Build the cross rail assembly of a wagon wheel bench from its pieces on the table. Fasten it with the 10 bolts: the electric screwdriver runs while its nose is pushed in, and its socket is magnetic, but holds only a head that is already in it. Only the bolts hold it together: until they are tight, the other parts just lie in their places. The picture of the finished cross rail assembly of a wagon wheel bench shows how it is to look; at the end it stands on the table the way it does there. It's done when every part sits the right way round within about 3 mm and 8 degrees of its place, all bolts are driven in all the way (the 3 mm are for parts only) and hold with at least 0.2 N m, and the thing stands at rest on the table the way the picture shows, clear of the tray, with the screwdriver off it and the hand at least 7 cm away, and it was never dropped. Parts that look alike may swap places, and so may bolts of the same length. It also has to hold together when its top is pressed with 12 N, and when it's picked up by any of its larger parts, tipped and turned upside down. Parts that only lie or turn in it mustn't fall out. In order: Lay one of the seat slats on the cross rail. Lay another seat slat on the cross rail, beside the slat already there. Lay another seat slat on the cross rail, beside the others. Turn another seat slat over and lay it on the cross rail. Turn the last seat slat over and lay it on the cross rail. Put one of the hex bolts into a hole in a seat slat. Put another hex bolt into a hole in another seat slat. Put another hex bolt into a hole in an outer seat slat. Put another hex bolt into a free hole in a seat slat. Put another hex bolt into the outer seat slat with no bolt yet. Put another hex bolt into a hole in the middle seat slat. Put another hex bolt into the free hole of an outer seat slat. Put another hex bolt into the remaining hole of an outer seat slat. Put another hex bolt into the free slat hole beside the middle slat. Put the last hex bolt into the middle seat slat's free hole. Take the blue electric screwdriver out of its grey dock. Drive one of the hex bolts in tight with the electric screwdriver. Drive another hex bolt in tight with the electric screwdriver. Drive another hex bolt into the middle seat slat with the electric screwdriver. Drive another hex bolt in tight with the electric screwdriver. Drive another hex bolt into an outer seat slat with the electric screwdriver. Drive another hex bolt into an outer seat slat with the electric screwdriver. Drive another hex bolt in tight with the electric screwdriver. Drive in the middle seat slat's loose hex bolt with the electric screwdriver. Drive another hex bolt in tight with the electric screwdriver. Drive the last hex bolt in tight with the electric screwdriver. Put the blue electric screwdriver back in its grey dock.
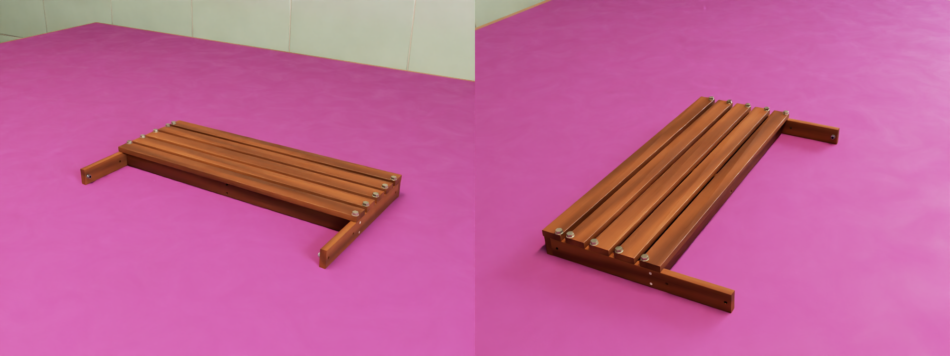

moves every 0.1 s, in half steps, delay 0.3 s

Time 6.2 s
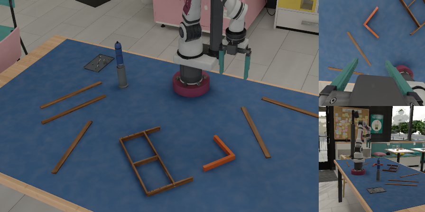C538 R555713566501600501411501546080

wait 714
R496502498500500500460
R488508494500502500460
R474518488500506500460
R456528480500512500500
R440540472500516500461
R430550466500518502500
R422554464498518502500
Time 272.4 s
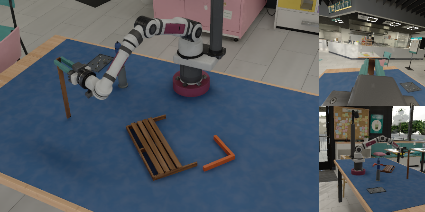C538 R390704591427488568568500573018

R556516448
R566522438
R570530434496502496500
R572538432488502488500
R572546432478500476500
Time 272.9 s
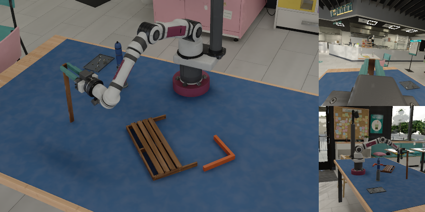C538 R401707581427486567567500574018

R572554432468500466500
R568558436460500458500
R562562442454500452500
R554564448452500448500
R548564452450500448500
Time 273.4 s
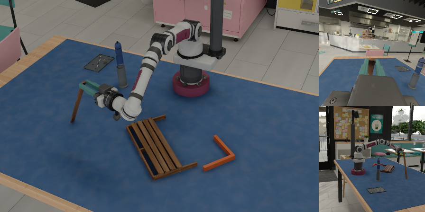C538 R420718564427511568568500573018

R544566456450498448500
R542568458450498448500
R540572460450500448500
R538576464450502446500
R536584464450500446500
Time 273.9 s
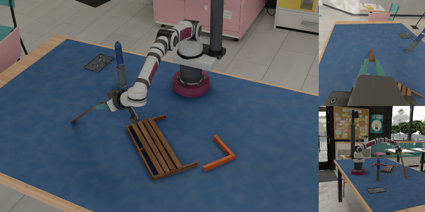C538 R435737550448571548567499574018

R534590466450500448500
R530596468454502454500
R526602472460502462500
R520598480472502474500
R512584486484500486500
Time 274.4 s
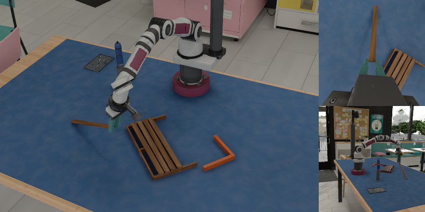C538 R444757542484597516567499574018

R506564492492500494500
R502544494496500498514
R500524498498502500509
hold
R500502500498500500500
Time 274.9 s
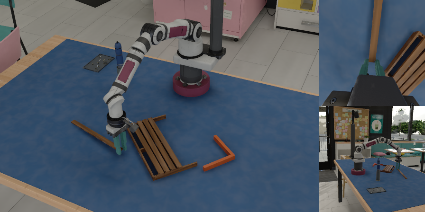C538 R448780538500600501567499574018

hold
hold
hold
hold
hold
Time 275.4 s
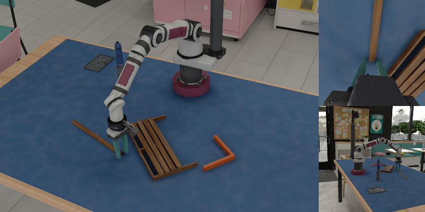C538 R448781538500600499568500574027

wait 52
R500496500
R500490500
R496484502
R488484510
R478488522
R462492536
R448492550
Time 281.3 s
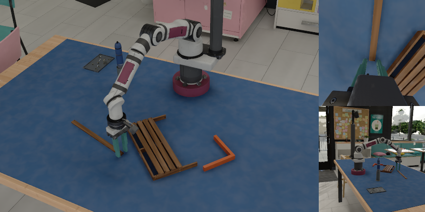C538 R446778539500600499568500574027

R438492560
R434492566
R434492566
R440494558500502500500
R454504544
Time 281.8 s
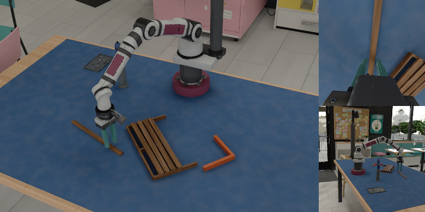C538 R433776552500600499568501574027

R470512530
R484514516
R494512506
hold
R500502500
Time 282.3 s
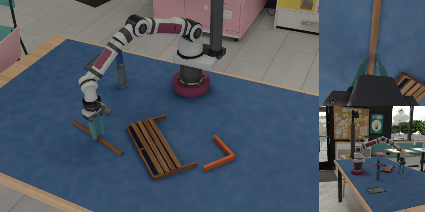C538 R422777562501600499568501573027

hold
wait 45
R500504500
R500508500
R500510500
R500508500500500500473
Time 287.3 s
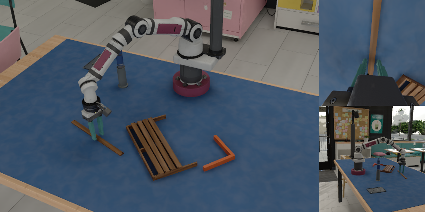C538 R422778562500600499568501573027

R500506500
hold
hold
R500500500
hold
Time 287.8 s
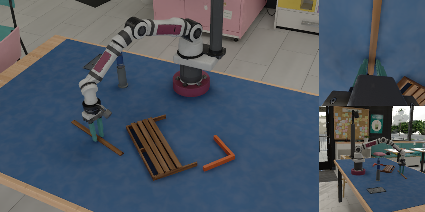C538 R422780562500600499568501573018

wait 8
R500492500
R500482500
R502466500
R502452498
R512454492502504498500
R528468484504508496500
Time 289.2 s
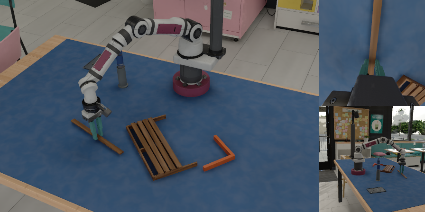C538 R422776562500600499568501573017

R548482472504514494500
R570494462506518492500
R584498454506522490500
R588498450506526488500
R590498446506526488500
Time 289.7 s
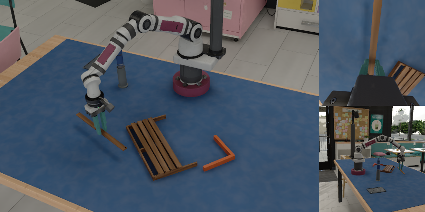C538 R434769556504600503576495565017

R592498444506526488500
R590500448504524488500
R582502454504522490500
R564508462504518492500
R544516472502514494500
